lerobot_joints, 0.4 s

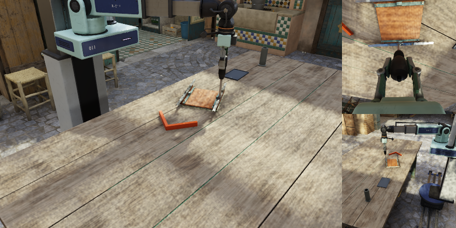R joints -23 91 99 99 0 -91 -1, 656 253 193, 0 1 -100, -41 91 1, 37. Torso joints 680. Base. Camera 1292 -750 610, -60 63 -50, 73 68 0
{"j1.pos": -22.6, "j2.pos": 90.9, "j3.pos": 99.5, "j4.pos": 99.5, "j5.pos": 0.1, "j6.pos": -90.9, "j7.pos": -1.4, "grip.pos": 39, "t1.pos": 680.0, "forward.pos": 0.0, "left.pos": 0.0, "turn_left.pos": 0.0}

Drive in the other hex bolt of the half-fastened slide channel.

{"j1.pos": -18.8, "j2.pos": 90.8, "j3.pos": 101.0, "j4.pos": 101.0, "j5.pos": 6.6, "j6.pos": -91.4, "j7.pos": -5.7, "grip.pos": 0, "t1.pos": 679.7, "forward.pos": 0.0, "left.pos": -0.1, "turn_left.pos": 0.0}
